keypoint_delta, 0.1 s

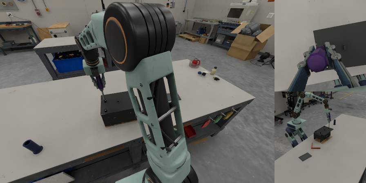R -235 392 527, -9 96 25, 95 0 32, 27. Base. Camera 691, 0 65 76, 100 0 0

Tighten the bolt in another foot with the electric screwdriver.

R493500495526499510475499492
